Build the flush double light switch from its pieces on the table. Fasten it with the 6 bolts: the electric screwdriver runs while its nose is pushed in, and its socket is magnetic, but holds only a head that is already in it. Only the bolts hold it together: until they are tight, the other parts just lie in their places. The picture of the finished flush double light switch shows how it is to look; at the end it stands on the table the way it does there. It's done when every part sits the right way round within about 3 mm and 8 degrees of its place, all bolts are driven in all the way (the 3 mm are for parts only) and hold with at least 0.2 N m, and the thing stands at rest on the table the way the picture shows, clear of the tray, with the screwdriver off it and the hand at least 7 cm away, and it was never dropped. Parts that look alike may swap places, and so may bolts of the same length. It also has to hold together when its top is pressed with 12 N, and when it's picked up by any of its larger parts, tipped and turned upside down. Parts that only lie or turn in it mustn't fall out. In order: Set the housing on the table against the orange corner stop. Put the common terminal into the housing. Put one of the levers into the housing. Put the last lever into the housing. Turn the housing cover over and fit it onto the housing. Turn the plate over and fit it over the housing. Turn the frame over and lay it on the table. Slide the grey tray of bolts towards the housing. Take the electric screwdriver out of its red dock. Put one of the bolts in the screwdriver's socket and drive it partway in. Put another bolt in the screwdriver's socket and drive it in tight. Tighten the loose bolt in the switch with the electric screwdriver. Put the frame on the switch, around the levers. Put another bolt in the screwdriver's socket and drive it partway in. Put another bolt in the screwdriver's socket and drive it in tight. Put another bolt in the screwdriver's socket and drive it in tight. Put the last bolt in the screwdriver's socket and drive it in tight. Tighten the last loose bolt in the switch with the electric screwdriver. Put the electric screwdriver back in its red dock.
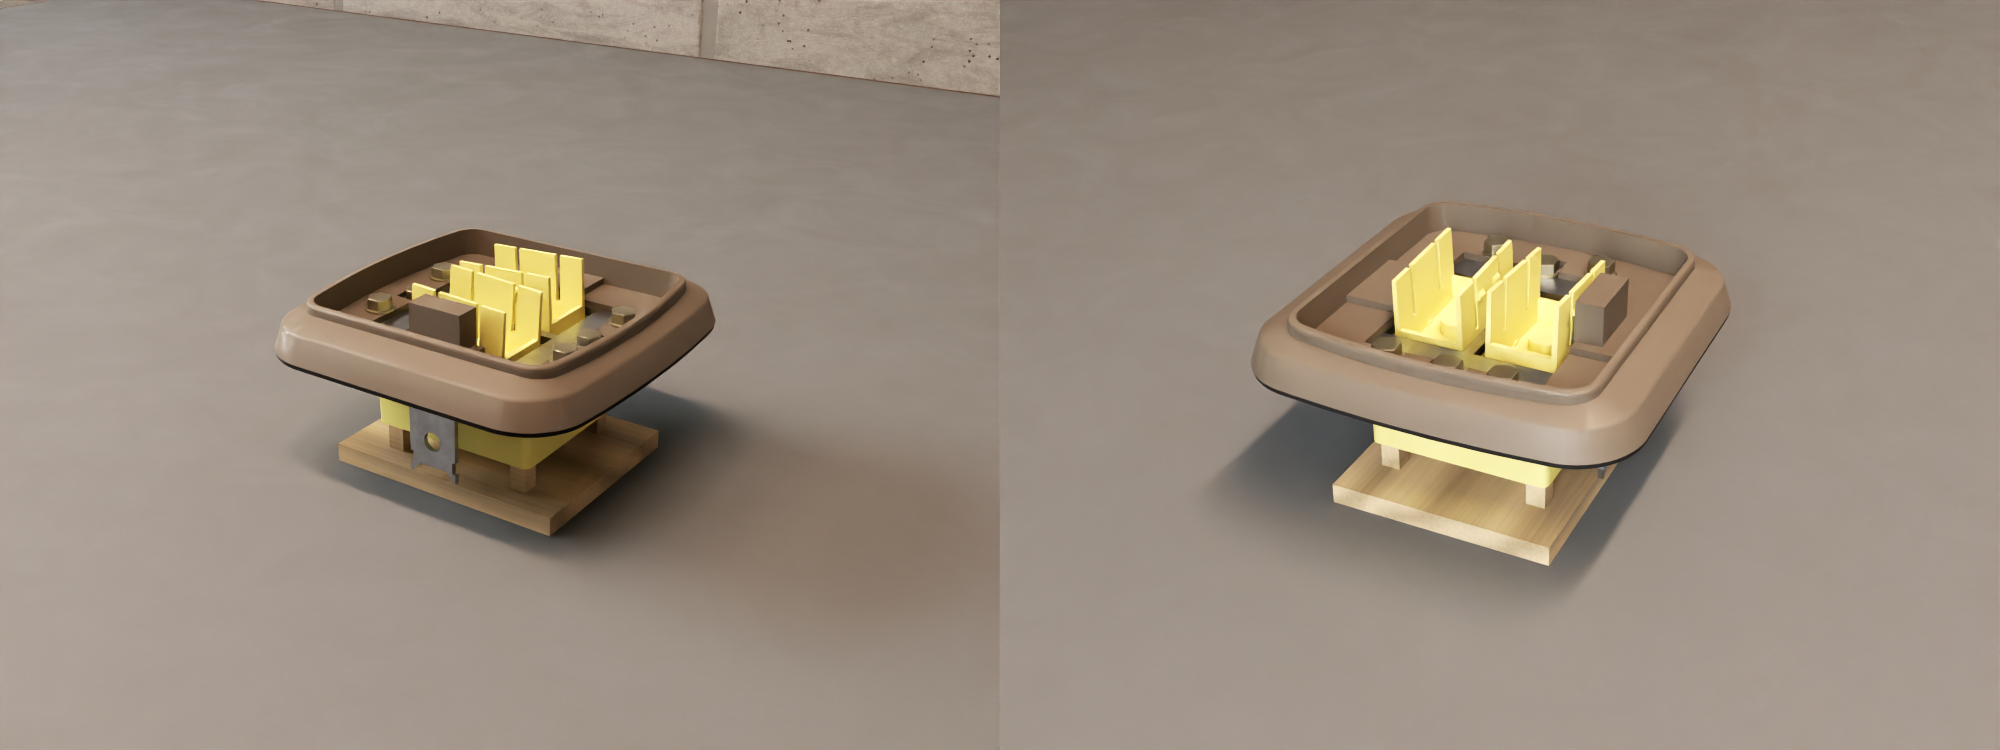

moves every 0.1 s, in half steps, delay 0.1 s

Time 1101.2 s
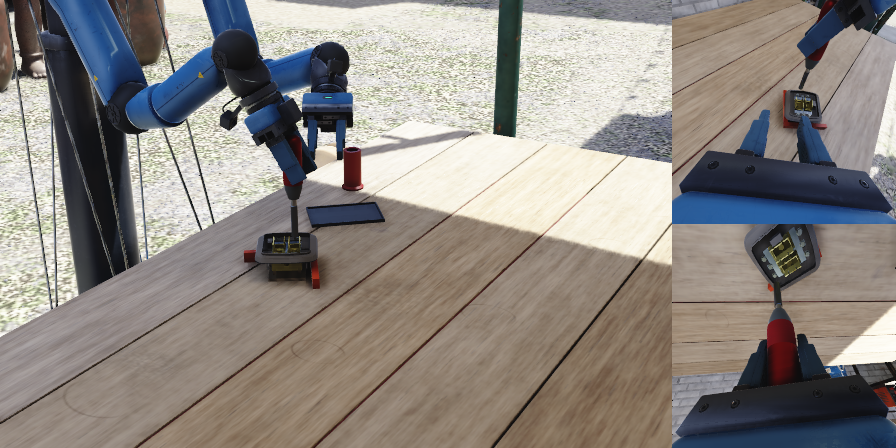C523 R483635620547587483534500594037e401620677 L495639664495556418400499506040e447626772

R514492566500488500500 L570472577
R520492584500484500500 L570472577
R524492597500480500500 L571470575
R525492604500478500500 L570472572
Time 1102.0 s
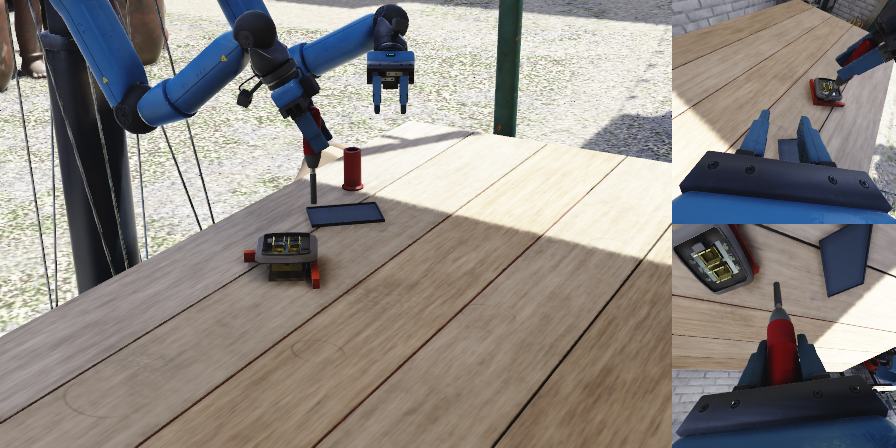C523 R492633659550587495508501600037e402625692 L526627697494556417400499506040e463622779

R523490603500478500500 L524490524
R524488601502478501500 L510496511
R524490601502478501500
R523494603500478500500
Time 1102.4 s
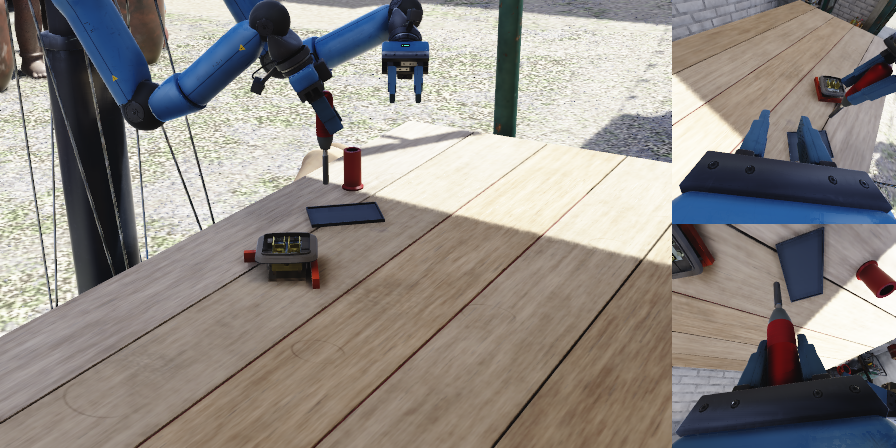C523 R498631682550587504491501600037e405624698 L531625702494556417400499506040e465621780

R521494602500478500500
R520492604500478500500
R521492607500478500500
R521492607500478500500
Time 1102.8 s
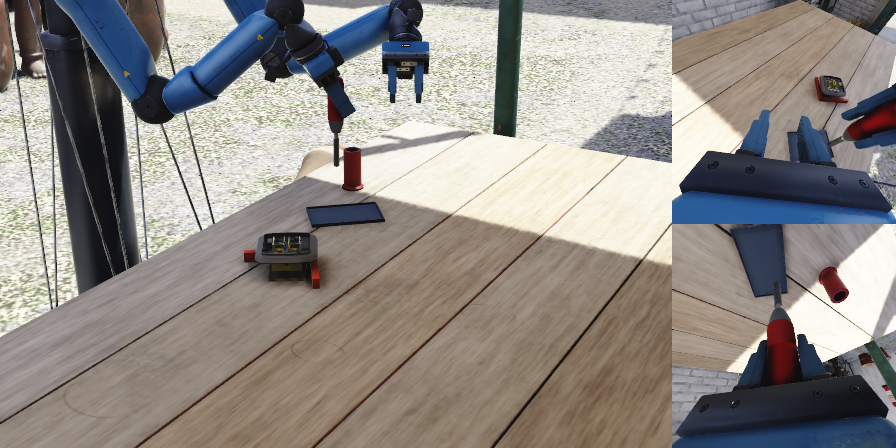C523 R503630706548587511475501597037e408623705 L531625701494556417400499506040e465621780

R523492603503478499500
R524492597503478499500
R519494584500482500500
R514496566500486500500
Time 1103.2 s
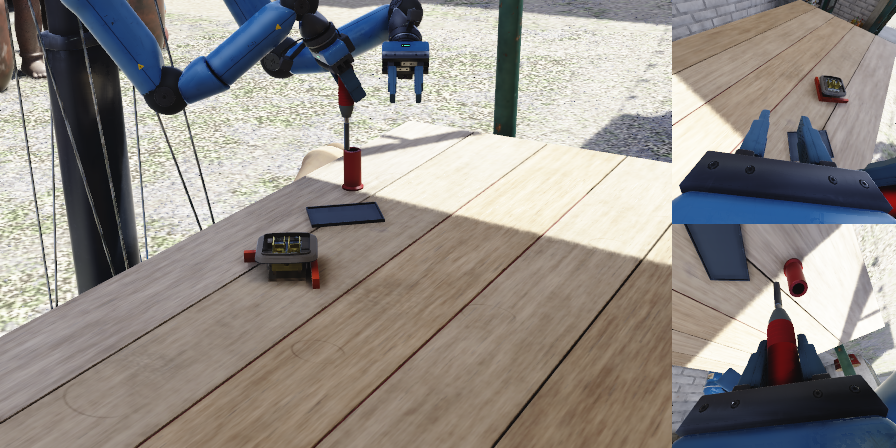C523 R507629726546587519461501592037e412620711 L531625701494556417400499506040e465621780

R508496541500492500500
R502496519500496500500
R499496506
hold
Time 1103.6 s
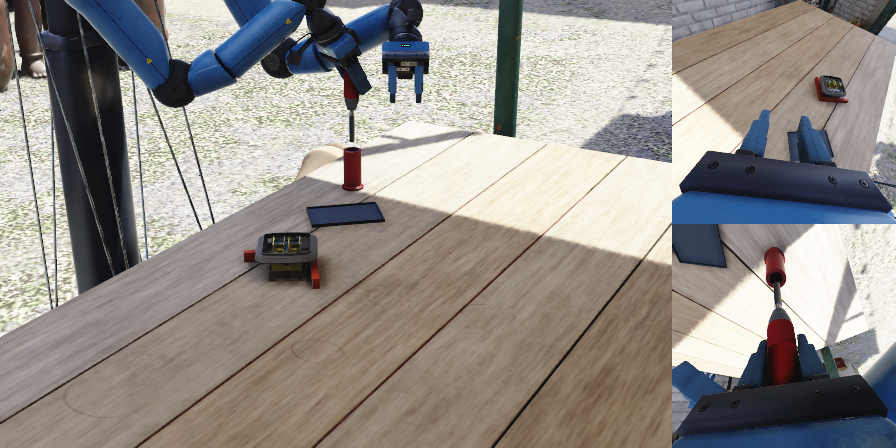C523 R510629736544587522454501589037e415618714 L531625702494556417400499506040e465621780

hold
hold
hold
hold
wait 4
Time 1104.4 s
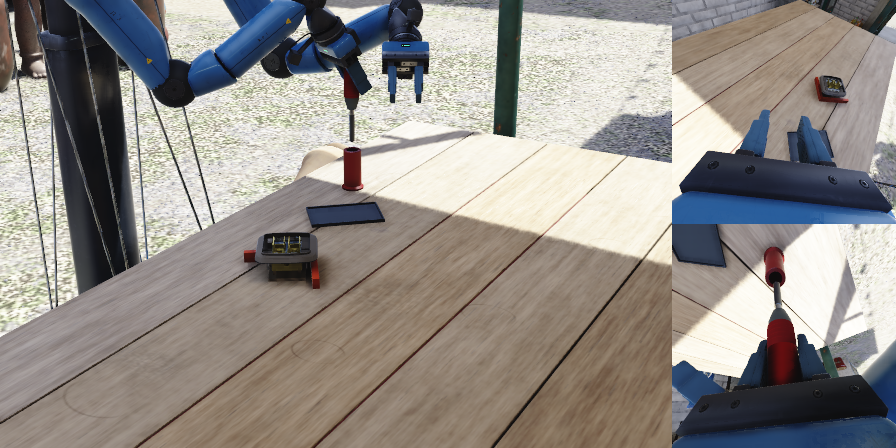C523 R509629736544587522454501589037e415618714 L531625701494556417400499506040e465621780

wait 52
R500498500
R500502500
R500508500
R498516499
R498522499
R498528499
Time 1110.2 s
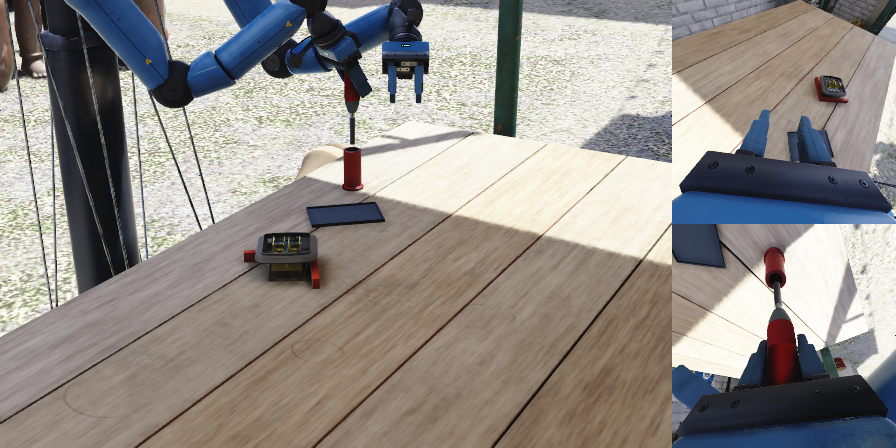C523 R510631736544587522454501589037e414619714 L531625701494556417400499506040e465621780

R498532499
R498534499
R498536499
R498542499
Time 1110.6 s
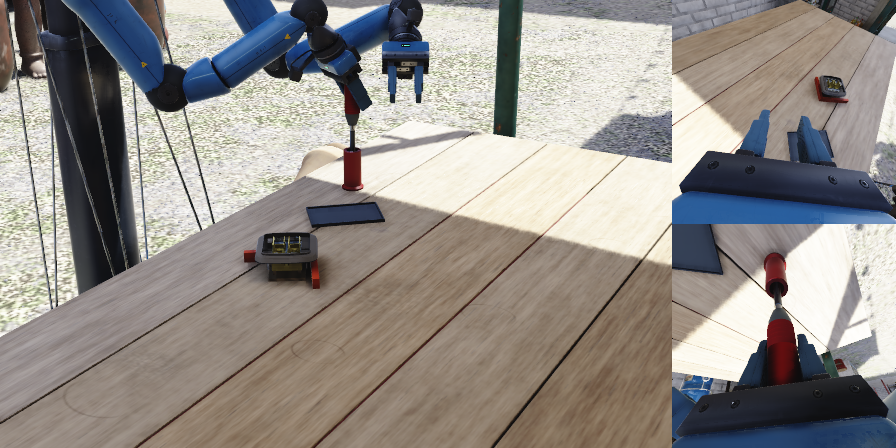C523 R510639736544587522454501589037e411621714 L531625701494556417400499506040e465621780

R499542502
R499536502
R499530502
R497524501
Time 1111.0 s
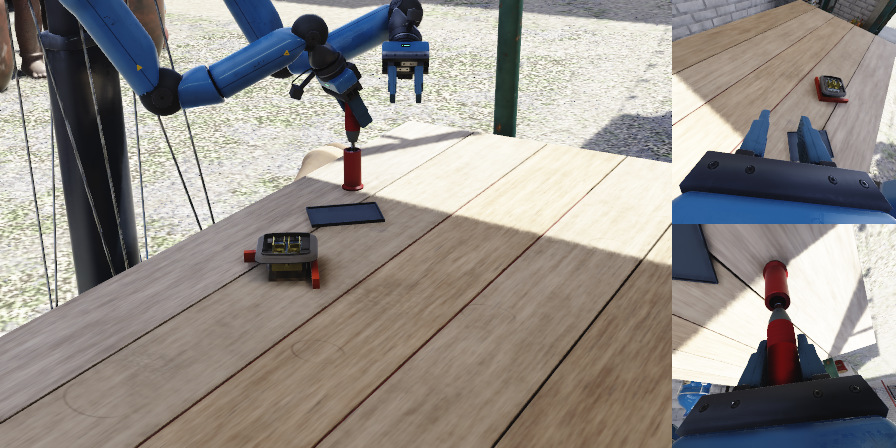C523 R510649736544587522454501589037e408623713 L531625701494556417400499506040e465621780

R497518501
R498514499
R498510499
hold
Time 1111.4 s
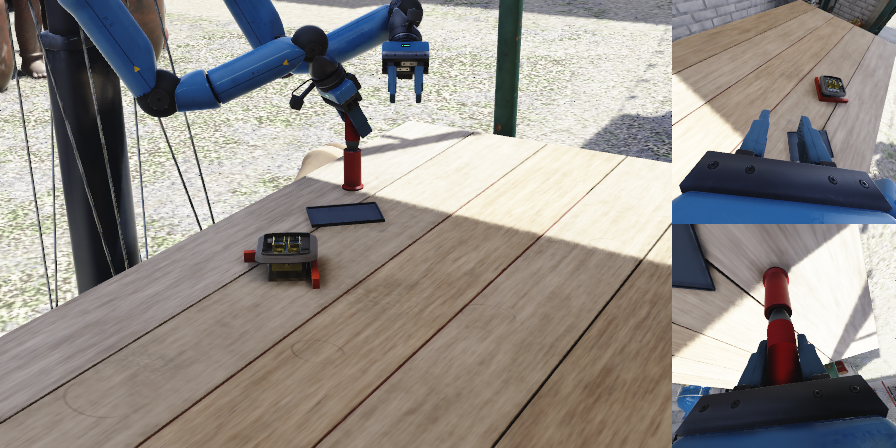C523 R509653736544587522454501589037e407623713 L531625701494556417400499506040e465621780

R499502502
hold
hold
hold
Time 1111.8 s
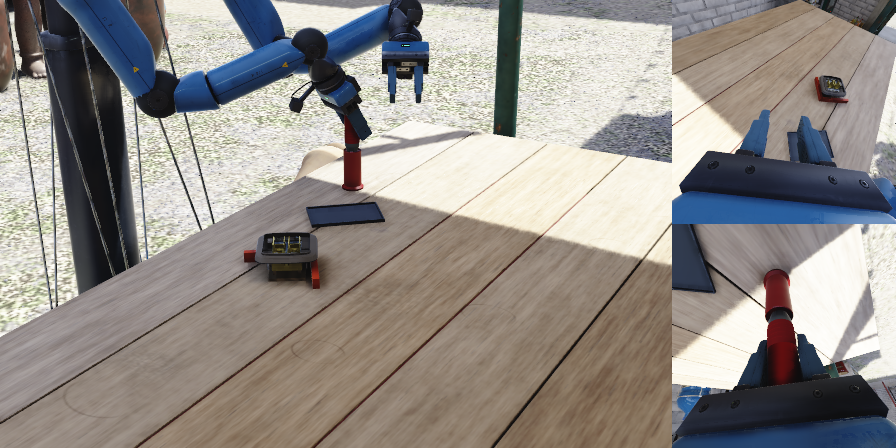C523 R509654735544587522454501589037e407623713 L531625701494556417400499506040e465621780

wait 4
R501498503
hold
hold
R501500503501500498514
hold
hold
hold
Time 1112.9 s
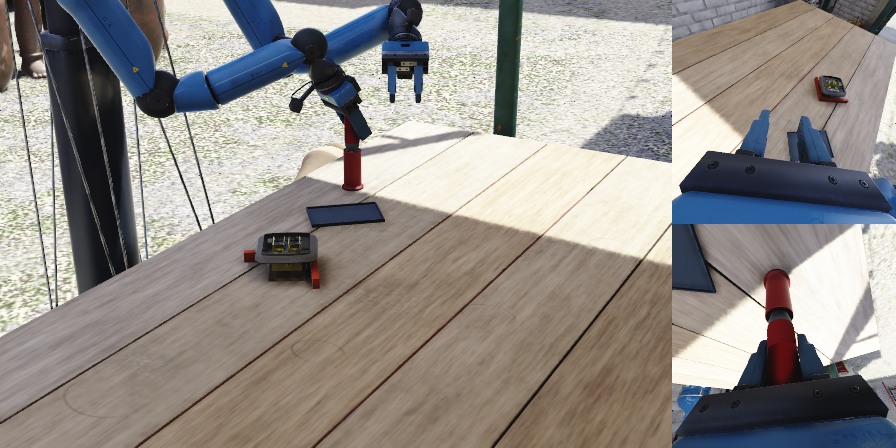C523 R509654735545587521454502589037e407623713 L531625701494556417400499506040e465621780

hold
hold
R496496498
R493490497
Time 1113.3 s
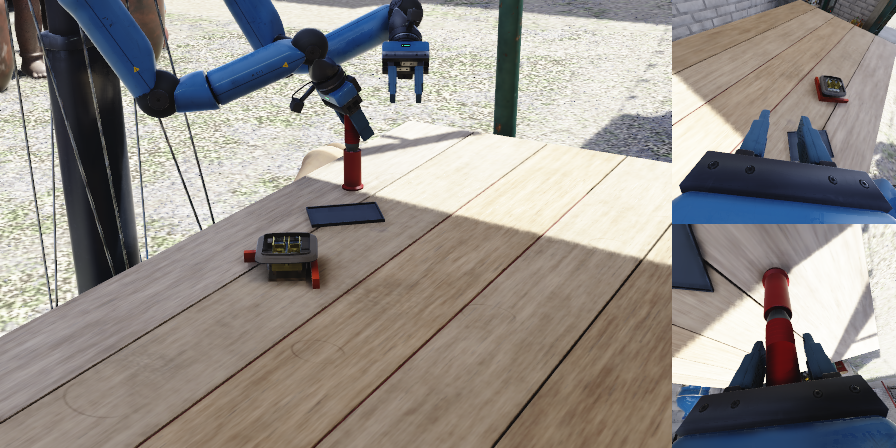C523 R509654736545587522454501589051e407624713 L531625702494556417400499506040e465621780

R490480493
R483464490
R475450488
R468438488
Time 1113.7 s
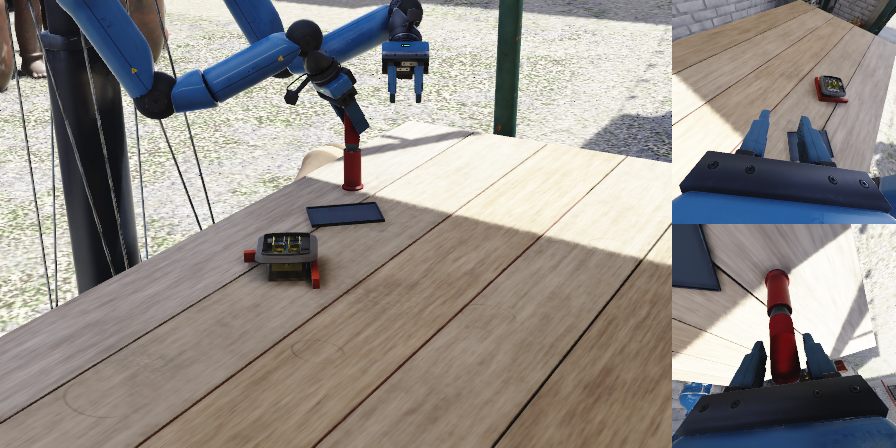C523 R506646734545587522454501589051e405624712 L531625701494556417400499506040e465621780

R466436487
R471444487
R476458489
R486472491
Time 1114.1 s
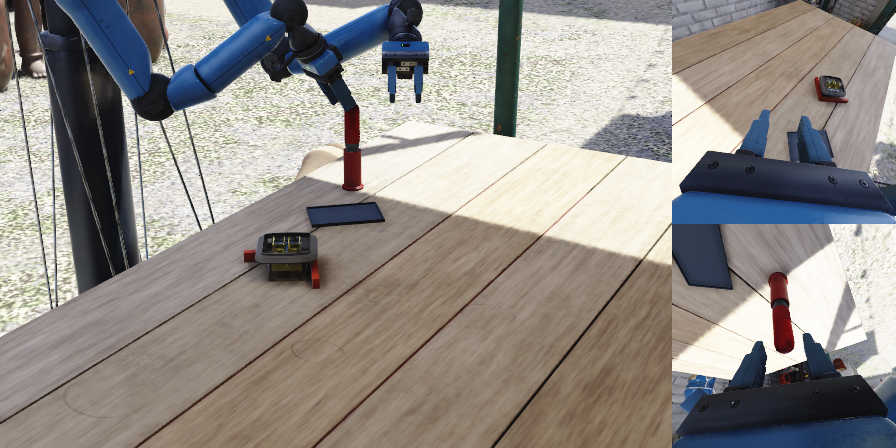C523 R500635731545587522454501589051e405625712 L531625701494556417400499506040e465621780

R494484495
hold
hold
hold
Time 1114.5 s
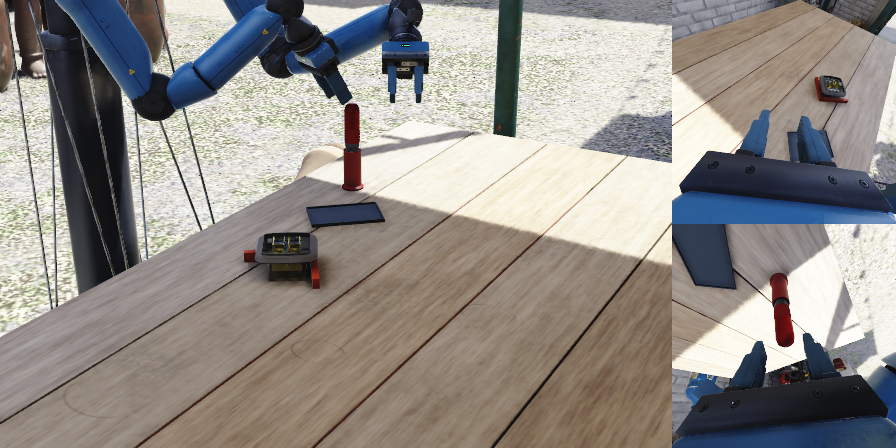C523 R498632730545587522454501589051e405624711 L531625701494556417400499506040e465621780

hold
hold
hold
hold
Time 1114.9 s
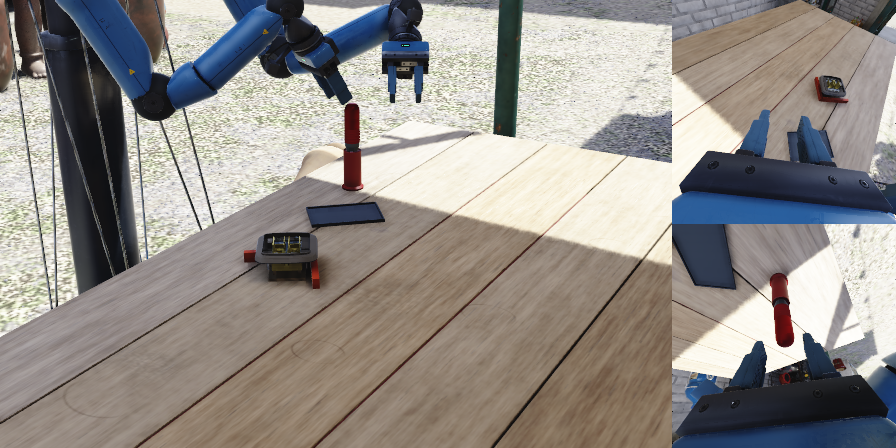C523 R498632730545587522454501589051e405624711 L531625701494556417400499506040e465621780

hold
hold
hold
hold
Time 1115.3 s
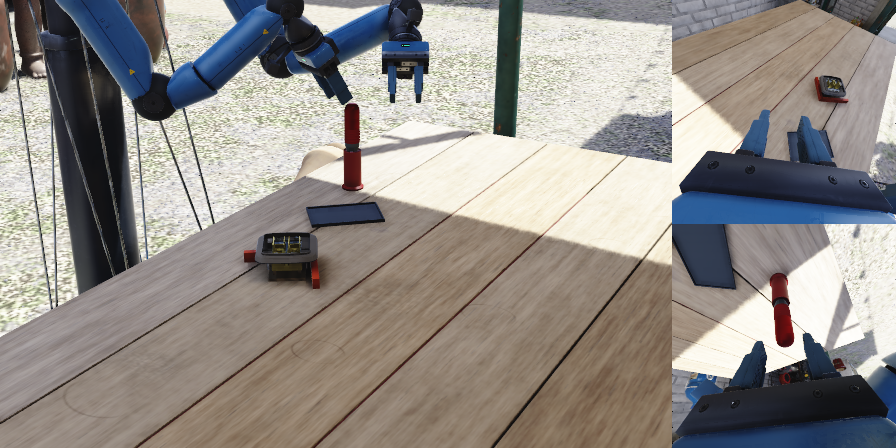C523 R498632730545587522454501589051e405624711 L531625701494556417400499506040e465621780

done
